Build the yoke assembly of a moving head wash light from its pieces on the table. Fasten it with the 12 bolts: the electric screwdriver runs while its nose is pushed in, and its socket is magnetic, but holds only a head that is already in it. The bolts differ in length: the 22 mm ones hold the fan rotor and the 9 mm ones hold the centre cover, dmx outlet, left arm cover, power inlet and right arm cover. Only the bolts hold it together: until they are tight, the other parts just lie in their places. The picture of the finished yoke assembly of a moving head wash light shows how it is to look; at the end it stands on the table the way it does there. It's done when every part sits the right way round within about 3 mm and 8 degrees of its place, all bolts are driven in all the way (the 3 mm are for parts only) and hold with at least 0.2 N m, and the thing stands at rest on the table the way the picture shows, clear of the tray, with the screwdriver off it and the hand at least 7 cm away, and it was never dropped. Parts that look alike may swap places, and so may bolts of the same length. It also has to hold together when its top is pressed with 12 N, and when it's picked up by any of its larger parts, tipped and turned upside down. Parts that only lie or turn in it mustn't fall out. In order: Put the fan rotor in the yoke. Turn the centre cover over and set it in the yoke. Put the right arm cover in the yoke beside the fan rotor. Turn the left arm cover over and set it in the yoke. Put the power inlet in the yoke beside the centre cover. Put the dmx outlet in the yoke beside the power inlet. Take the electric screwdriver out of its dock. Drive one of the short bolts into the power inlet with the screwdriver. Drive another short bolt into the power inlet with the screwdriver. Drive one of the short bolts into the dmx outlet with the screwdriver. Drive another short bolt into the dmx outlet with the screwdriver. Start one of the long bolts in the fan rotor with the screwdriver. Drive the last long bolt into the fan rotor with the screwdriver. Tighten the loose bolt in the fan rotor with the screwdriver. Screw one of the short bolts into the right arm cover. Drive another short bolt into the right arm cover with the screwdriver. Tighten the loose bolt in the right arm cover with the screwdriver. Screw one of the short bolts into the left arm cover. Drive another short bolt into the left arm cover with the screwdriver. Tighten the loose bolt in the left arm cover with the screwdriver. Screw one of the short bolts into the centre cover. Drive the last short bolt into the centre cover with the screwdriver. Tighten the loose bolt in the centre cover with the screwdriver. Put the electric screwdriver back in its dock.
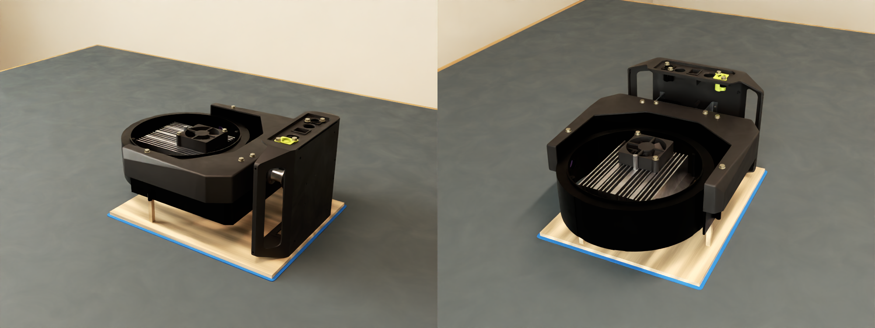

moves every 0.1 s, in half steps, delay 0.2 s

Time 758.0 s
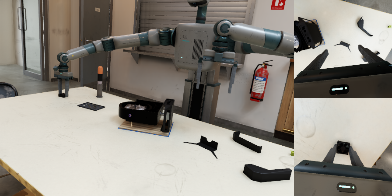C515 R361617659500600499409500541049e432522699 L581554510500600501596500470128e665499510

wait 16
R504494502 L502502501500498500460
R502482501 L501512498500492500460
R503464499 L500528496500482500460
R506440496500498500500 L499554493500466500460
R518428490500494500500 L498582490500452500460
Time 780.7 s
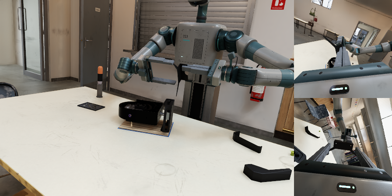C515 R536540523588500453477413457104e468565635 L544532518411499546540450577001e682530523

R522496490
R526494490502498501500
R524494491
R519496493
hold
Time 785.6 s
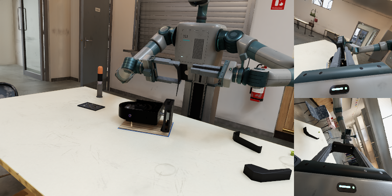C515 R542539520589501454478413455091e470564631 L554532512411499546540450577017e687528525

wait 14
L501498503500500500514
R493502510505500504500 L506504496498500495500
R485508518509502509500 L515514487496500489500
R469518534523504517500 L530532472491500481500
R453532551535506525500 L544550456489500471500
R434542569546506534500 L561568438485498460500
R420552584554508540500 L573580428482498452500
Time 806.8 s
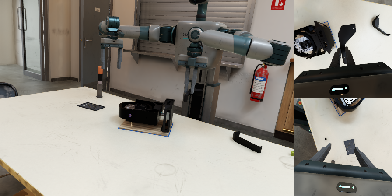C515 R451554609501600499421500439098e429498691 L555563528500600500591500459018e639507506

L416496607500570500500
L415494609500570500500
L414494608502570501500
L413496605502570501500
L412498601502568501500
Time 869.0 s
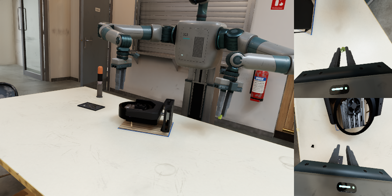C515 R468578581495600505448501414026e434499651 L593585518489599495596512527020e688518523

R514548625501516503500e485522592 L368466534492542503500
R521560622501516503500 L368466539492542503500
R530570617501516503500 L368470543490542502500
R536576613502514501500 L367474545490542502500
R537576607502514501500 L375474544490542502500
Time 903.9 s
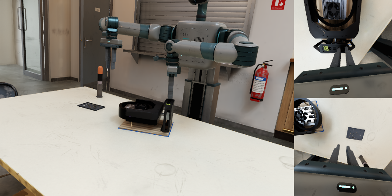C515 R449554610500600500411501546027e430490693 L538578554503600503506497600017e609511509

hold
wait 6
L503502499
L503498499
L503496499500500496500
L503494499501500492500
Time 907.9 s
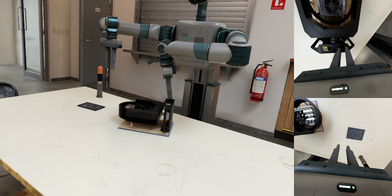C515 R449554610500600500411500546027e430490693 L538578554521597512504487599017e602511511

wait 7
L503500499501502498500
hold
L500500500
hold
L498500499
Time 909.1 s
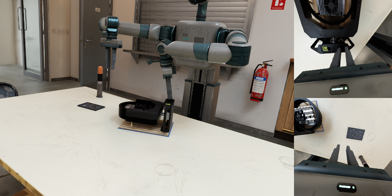C515 R449554610500600500411501546027e430490693 L538578554522597513505486599017e601511511

L498500499499500502500
L498500499498500504500
L500500500497500507500
L502498501495500511500
L504498502494500513500
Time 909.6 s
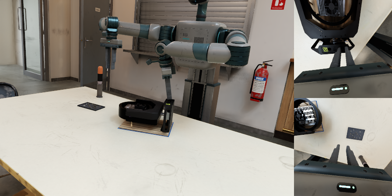C515 R449554610500600500411501546027e430490693 L538579554521597512505487599017e601512511

L504500502494500513500
L504500500494500513500
L504500500494500513500
L504500500494500513500
L504500500494500513500
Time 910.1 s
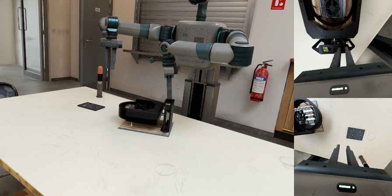C515 R449554610500600500411501546027e430490693 L538579554512599508506491599017e605512510

L504500500493500510500
L506500501494500508500
L505500502495500506500
L505502502498500504500
hold
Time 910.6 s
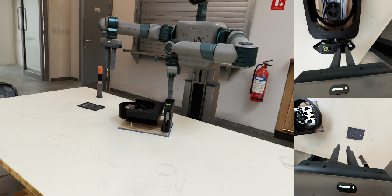C515 R449554610500600500411501546027e430490693 L538579554504600504506496600017e609512509

hold
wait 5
L504502500
L504506500
L504508502
L504508502
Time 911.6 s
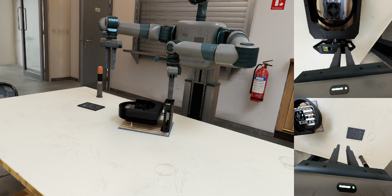C515 R449554610500600500411501546027e430490693 L538580554503600503506497600017e609513509

L504508502
hold
hold
hold
hold
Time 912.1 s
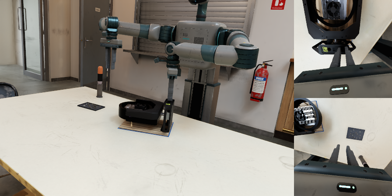C515 R449554610500600500411501546027e430490693 L538581554503600503506497600017e609513509

hold
hold
hold
L502500501500500500514
L502500501500500500513
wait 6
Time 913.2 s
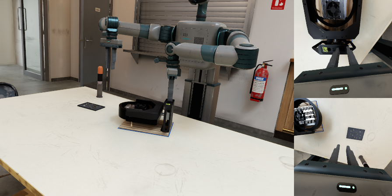C515 R449554610500600500411500546027e430490693 L538581554503600503506496600030e609513509

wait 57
L502498501
L504490502
L504476502
L503458499
L503444499
L501446498
L503456499
L503474499
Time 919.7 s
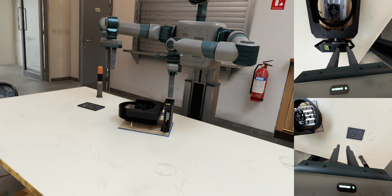C515 R449554610500600500411500546027e430490693 L538574554503600503506497600030e609509508

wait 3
L502498501
hold
hold
B499495500
B498487500
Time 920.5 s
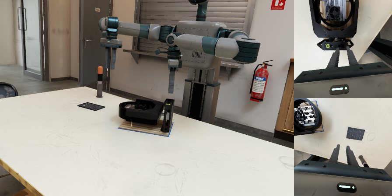C515 R449554610500600500411501546027e430490693 L538570554503600503506497600030e609507508

B496476500
B494466500
B492455499
B491447499
B490441499
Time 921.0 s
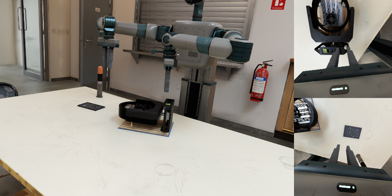C515 R441554620500600500411500546027e420490703 L529570564503600504506496600030e599507518

B490436500
B489432500
L502498501 B489429499
B488429499
B488430499
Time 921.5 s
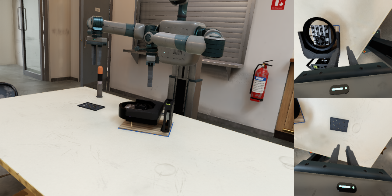C515 R419554642500600500411500546027e402490722 L508570586503600503507496600030e581507537

B489434499
B490439499
B491445500
B492452500
B493461499
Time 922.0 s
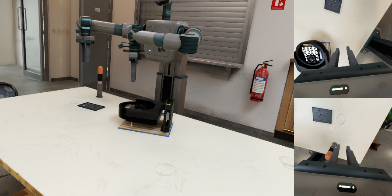C515 R393554670501600500411501546027e374490752 L482570613503600503507497600030e553507566

B495471499
B497481500
hold
hold
hold
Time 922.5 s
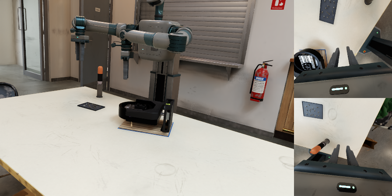C515 R384554680501600499411501546027e365490762 L473570623503600503507497600030e543507576

hold
hold
hold
hold
hold
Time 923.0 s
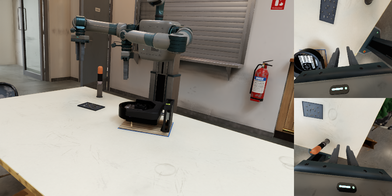C515 R384554679500600500411500547027e365490762 L473570623503600503507497600030e543507576

hold
hold
hold
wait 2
L502498501500500500540
R496498505500502500500 L498496505500500500540
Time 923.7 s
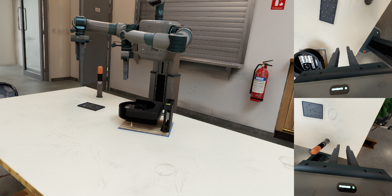C515 R384554680500600500411501547027e365490763 L473570623503600503507497600030e543507576

R485498513500506500500 L489494515500500500540
R463498529500512500500 L473488531499500502531
R441498548500518500500 L453480549
R418496564500524500500 L434470569
R402494574500528500500 L418462584499500502500
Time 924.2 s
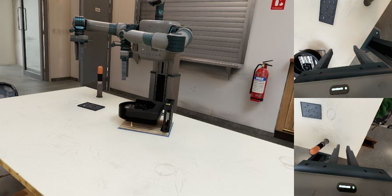C515 R381554682500600500413501550027e366490768 L470569626503600503507497600100e537506578

R398494579499530502500 L410458591
R400496580499530502500 L408458590498500504500
R414498573501526503500 L409460588
R428498562502522501500 L409458588498500504500
R449498545502516501500e508498526 L410458591
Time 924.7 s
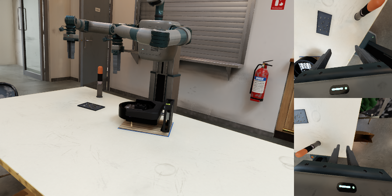C515 R360554698501600499425501567027e369493784 L452562643502600502507498600100e513502588

R462498531501512503500 L414458593498500504500
R479498517 L419460591
L428468586
L439472576
R502498501500500500500 L450474563
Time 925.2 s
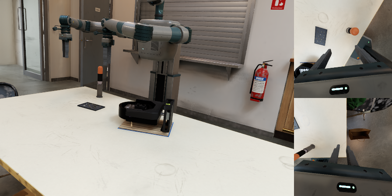C515 R350554706500600500433500574027e370492788 L433554662501600501507499600100e491495604

L463478547498500504500
L476484533
R504496500 L489490519
R504496500
hold
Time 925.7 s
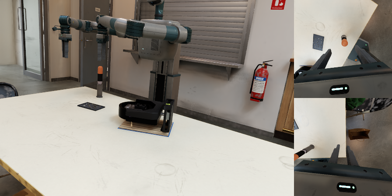C515 R349554706500600500433500574027e370492788 L424549673500600500507500600100e483492613

hold
hold
hold
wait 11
L502498501500500500470
L501508503
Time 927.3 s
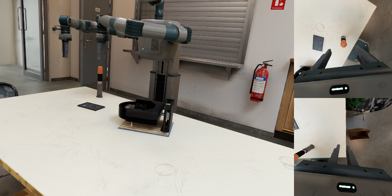C515 R350554706500600500433500574027e370492788 L423549674500600500507500600100e483492614

L498520504
L498542505
L495562506
L497578507502500501500
L500588504
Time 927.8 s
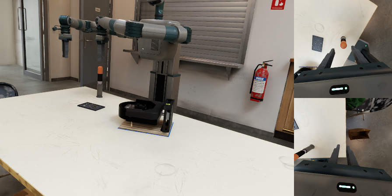C515 R350554706500600500433500574027e370492788 L423555675500600500507500600070e482495615

L502592501
L502594496
L501590498
L503584499
L506572501
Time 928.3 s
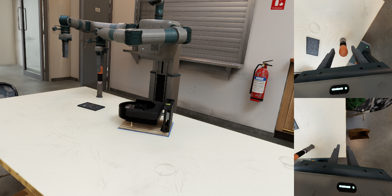C515 R350554706500600500433500574027e370492788 L422574675500600501507499600070e483507615

L509560500
L507546499
L505534498
L503522499
hold
